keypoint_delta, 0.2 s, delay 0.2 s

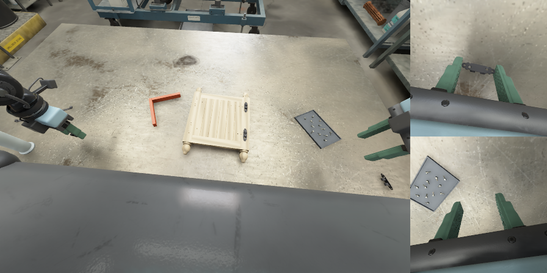R 414 339 150, -10 99 2, -19 0 -98, 53. L -438 427 235, 1 100 0, 96 -1 -27, 51. Base. Head 5 63. Camera 1250, 0 89 46, 100 0 0

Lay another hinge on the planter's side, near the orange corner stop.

R450500511446490500491499507 L547477501535486510541507475 B500500500
